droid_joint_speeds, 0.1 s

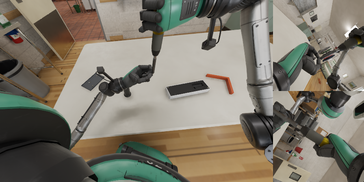R joints 64 13 -32 103 109 -71 -123, 431 125 412, 35 93 -12, -94 35 -4, 0, tips 36 65 102, 20 36 71, 6 35 69, -9 32 63, -22 32 60. L joints -7 19 -2 125 111 -43 17, 411 64 237, -9 -96 26, -100 8 -5, 0, tips 17 -39 107, 19 -52 108, 7 -43 71, -10 -40 64, -21 -39 58. Torso joints 218. Base. Head 20 46. Camera 141 28 497, 53 24 -81, 34 -94 -5

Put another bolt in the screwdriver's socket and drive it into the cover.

[0.00, 0.00, 0.00, 0.00, 0.00, 0.00, 0.00, 1.00, 0.000, 0.000, 0.000, 0.000, 0.000, 0.000, 0.000, 0.000, 0.000, 0.000, 0.000, 0.000, 0.000, 0.000, 0.000, 0.00, 0.00, 0.00, 0.00, 0.00, 0.00, 0.00, 1.00, 0.000, 0.000, 0.000, 0.000, 0.000, 0.000, 0.000, 0.000, 0.000, 0.000, 0.000, 0.000, 0.000, 0.000, 0.000, 0.000, 0.000, 0.000, 0.00, 0.00, 0.00]
